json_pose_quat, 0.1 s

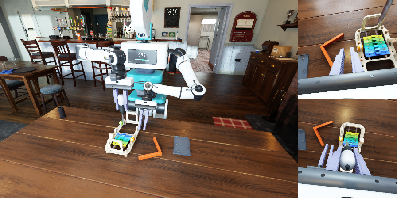R 496 -22 269, -1 0 -100, -1 -100 0, 34. L 441 70 110, 64 -1 -77, -1 -100 1, 19. Base. Camera 1101 245 644, -88 -18 -45, -20 98 1
{"right": {"position": [0.496, -0.022, 0.269], "rotation": [0.001, -1.000, 0.004, 0.007], "gripper": 0.034}, "left": {"position": [0.441, 0.070, 0.110], "rotation": [0.006, 0.940, -0.002, 0.341], "gripper": 0.019}, "base": [0.000, 0.000, 0.000]}

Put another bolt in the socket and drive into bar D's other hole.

{"right": {"position": [0.504, -0.001, 0.285], "rotation": [0.001, -1.000, 0.004, 0.005], "gripper": 0.024}, "left": {"position": [0.452, 0.118, 0.112], "rotation": [0.005, 0.940, -0.002, 0.341]}}
